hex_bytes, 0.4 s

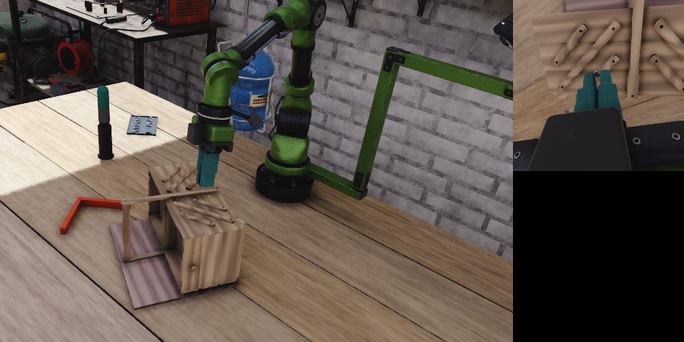R -48 491 822, -5 98 -18, -53 13 84, 6. Camera 708, 6 49 87, 99 -12 0

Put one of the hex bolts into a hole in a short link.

81F5DC8997D1996504FF9
